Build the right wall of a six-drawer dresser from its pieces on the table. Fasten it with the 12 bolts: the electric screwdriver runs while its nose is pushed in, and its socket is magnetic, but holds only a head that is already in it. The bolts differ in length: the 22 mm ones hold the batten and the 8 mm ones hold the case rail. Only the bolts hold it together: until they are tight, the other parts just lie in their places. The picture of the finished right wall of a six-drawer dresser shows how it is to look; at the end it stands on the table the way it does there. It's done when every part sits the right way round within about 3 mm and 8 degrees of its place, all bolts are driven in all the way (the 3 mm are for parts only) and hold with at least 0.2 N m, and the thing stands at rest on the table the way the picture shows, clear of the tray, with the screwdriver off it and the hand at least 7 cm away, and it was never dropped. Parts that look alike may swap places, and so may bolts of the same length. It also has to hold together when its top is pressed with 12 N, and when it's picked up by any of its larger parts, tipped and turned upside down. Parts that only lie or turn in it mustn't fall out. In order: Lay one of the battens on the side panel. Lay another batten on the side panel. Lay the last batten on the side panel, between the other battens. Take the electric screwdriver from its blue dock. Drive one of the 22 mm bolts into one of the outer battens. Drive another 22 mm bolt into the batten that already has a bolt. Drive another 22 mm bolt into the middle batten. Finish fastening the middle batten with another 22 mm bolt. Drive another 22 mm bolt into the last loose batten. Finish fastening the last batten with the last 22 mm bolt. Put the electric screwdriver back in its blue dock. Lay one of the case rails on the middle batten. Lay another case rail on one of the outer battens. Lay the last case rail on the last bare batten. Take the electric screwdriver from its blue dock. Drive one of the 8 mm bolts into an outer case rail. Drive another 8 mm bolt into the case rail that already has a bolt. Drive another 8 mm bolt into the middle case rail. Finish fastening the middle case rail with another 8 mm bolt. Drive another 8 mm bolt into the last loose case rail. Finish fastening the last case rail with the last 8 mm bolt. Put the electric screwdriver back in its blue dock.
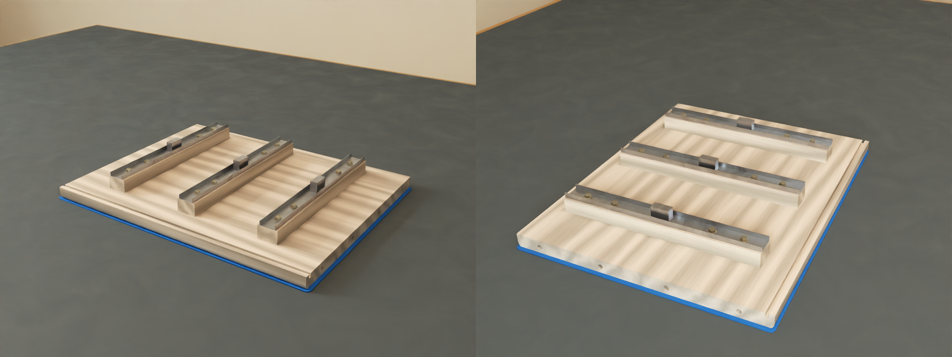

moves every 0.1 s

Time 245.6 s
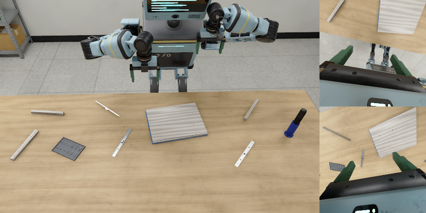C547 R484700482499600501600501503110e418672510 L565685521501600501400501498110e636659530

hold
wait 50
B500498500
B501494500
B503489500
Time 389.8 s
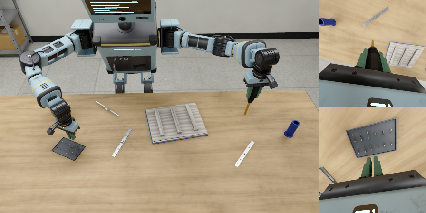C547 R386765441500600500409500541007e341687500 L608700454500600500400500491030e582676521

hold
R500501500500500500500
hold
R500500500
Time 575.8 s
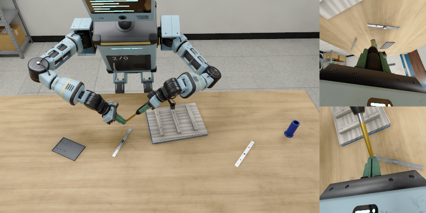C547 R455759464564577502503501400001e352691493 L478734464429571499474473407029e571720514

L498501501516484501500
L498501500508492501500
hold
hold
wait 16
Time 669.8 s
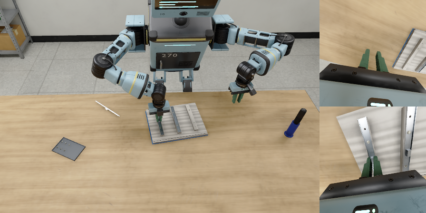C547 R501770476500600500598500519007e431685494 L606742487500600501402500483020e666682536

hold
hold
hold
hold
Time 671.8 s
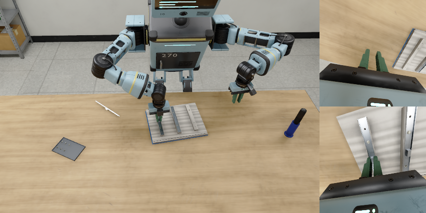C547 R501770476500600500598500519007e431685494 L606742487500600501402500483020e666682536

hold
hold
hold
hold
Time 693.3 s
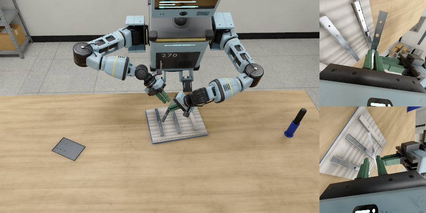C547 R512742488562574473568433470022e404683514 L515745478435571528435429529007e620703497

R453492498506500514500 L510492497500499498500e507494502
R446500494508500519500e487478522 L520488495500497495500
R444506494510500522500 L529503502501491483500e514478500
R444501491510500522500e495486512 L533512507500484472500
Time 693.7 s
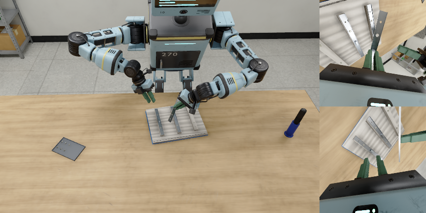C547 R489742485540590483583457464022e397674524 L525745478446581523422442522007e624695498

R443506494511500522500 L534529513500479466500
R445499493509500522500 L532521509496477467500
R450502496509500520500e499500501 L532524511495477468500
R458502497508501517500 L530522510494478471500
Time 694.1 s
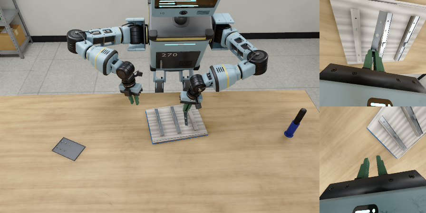C547 R467742483512599496591487460022e396672527 L538755483485599505401486493007e621682496

R467502497506501514500 L520520506494484480500
R476502497504500511500 L511520504497491489500
R488500498 L505511502499496496500
L502504501500499499500
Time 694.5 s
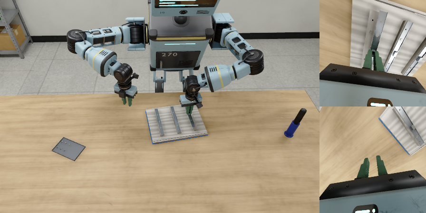C547 R458743482500600500591500459022e396672526 L543762484500600500402500481007e615680494

R499500500 L500500500
hold
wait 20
L501501501
L506506502
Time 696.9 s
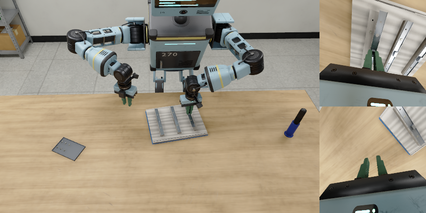C547 R458743482500600500591500459022e396672526 L543762484500600500402500481007e615680494

L511512503
L511513503
L508511501
L504508500
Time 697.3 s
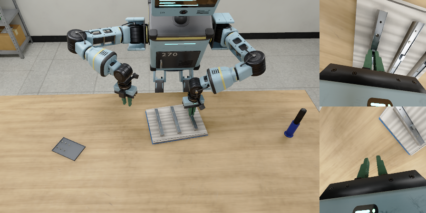C547 R458743482500600500591500459022e396672526 L547767485500600501402500481007e618683495

L501504499
L500503499
hold
L500501501
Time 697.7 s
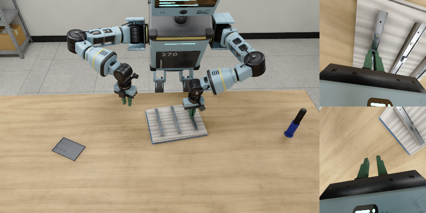C547 R458743483500600500591500459022e396672526 L547768485500600500402500481007e618683495

hold
L499502501
hold
hold
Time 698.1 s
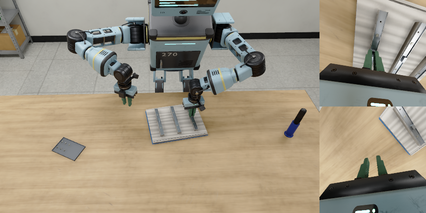C547 R458743482500600500591500459022e396672526 L547768485500600500402500481007e618683495

L500502501500500500500
hold
hold
hold
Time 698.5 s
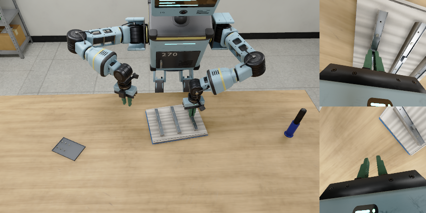C547 R458743483500600500591500459022e396672526 L547768485500600500402500481007e618684495

hold
hold
hold
hold
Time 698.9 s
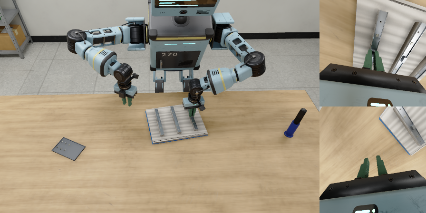C547 R458743483500600500591500459022e396672526 L547768485500600500402500481007e618684495

hold
hold
hold
hold
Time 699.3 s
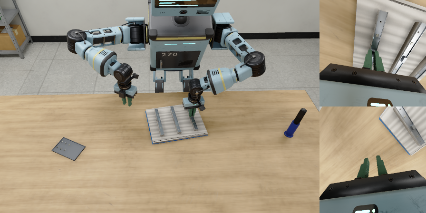C547 R458743482500600500591500459022e396672526 L547768485500600500402500481007e618684495

hold
hold
hold
hold
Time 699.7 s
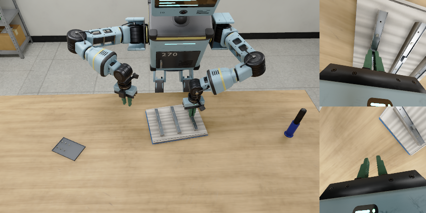C547 R458743482500600500591500459022e396672526 L547768485500600500402500481007e618683495

hold
L500502499
L500502497
hold
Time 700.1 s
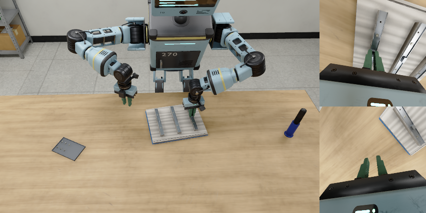C547 R458743483500600500591500459022e396672526 L547768485500600500402500481007e618684495

L500501497
L500501499
L501502501
L502502502
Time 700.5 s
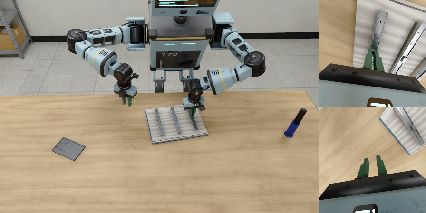C547 R458743483500600500591500459022e396672526 L547768485500600500402500481007e618684495

hold
L500501500
L498501499
hold
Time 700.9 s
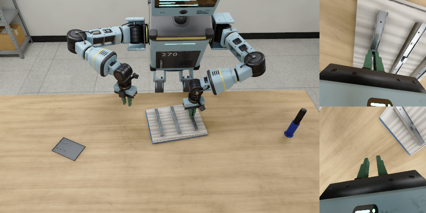C547 R458743483500600500591500459022e396672526 L547768485500600500402500481007e618684495

L498501499
L499501499
L501501500
L502501500
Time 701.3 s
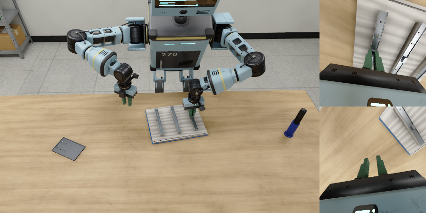C547 R458743483500600500591500459022e396672526 L547768485500600500402500481007e618684495

hold
L500501500
L497501501
L496501501
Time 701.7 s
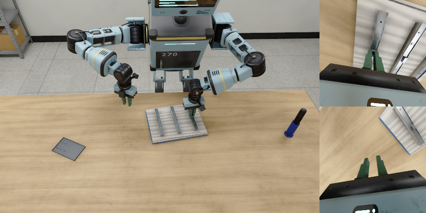C547 R458743483500600500591500459022e396672526 L547768485500600500402500481007e618684495

hold
L498501500
L500500498
hold
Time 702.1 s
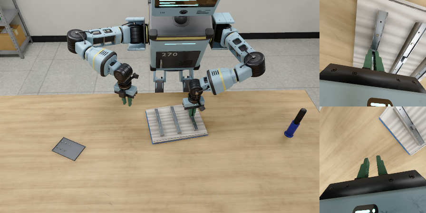C547 R458743483500600500591500459022e396672526 L547768485501600500402501481007e618684495

L500500498
hold
L499501499
hold
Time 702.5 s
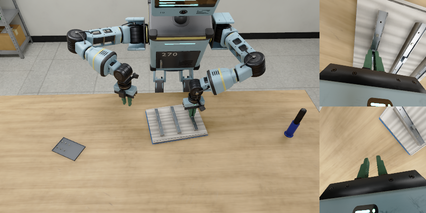C547 R458743483500600500591500459022e396672526 L547768485500600500402501481007e618684495

hold
hold
hold
hold
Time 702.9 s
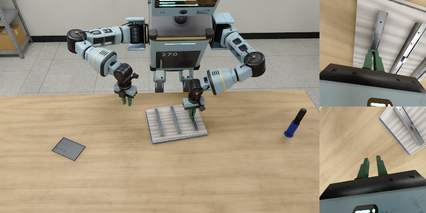C547 R458743483500600500591500459022e396672526 L547768485501600500402501482007e618684495

hold
hold
hold
hold
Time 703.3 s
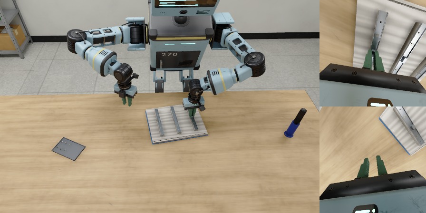C547 R458743483500600500591500459022e396672526 L547768485501600500402501482007e618684495

hold
hold
hold
hold
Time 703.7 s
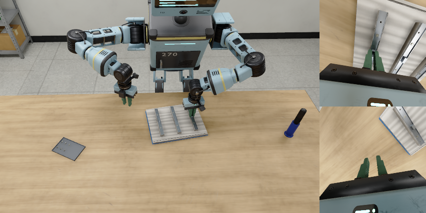C547 R458743483500600500591500459022e396672526 L547768485501600500402501481007e618684495

hold
hold
hold
hold
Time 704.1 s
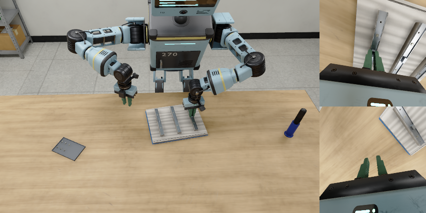C547 R458743483500600500591500459022e396672526 L547768485501600501402501482007e618684495

hold
hold
hold
hold
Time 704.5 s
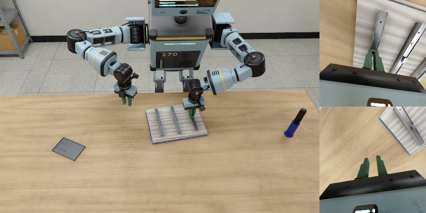C547 R458743483500600500591500459022e396672526 L547768485501600500402501481007e618684495

hold
hold
hold
hold
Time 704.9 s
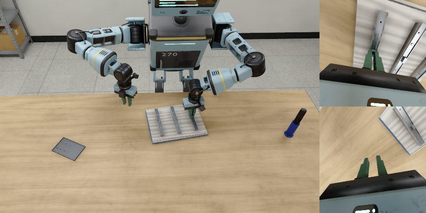C547 R458743483500600500591500459022e396672526 L547768485501600500402501481007e618684495

hold
hold
hold
hold
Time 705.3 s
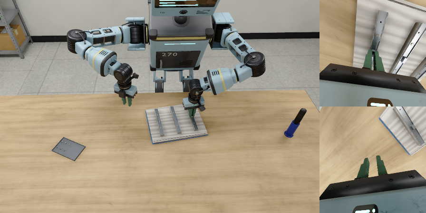C547 R458743483500600500591500459022e396672526 L547768485501600501402501482007e618684495

hold
hold
hold
hold
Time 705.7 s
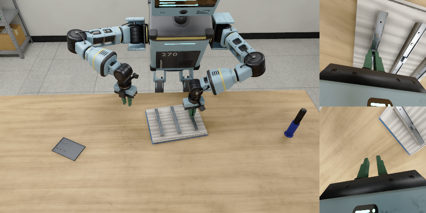C547 R458743483500600500591500459022e396672526 L547768485501600501402501481007e618684495

hold
hold
hold
hold
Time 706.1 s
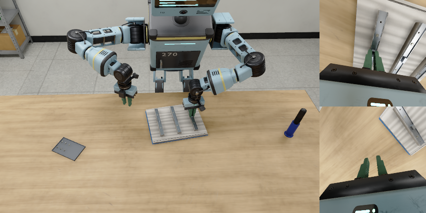C547 R458743483500600500591500459022e396672526 L547768485501600500402501481007e618684495

hold
hold
hold
hold
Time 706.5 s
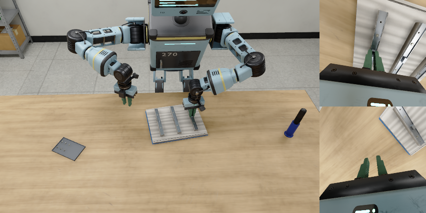C547 R458743483500600500591500459022e396672526 L547768485501600501402501482007e618684495

hold
hold
hold
hold
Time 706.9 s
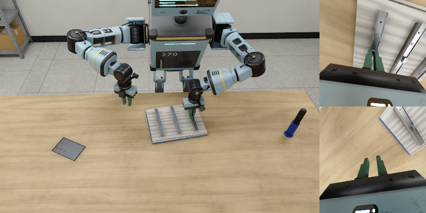C547 R458743483500600500591500459022e396672526 L547768485501600500402501481007e618684495

hold
hold
hold
hold
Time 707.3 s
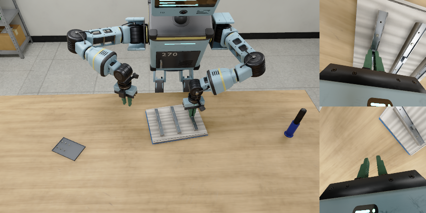C547 R458743483500600500591500459022e396672526 L547768485501600500402501481007e618684495

hold
hold
hold
hold
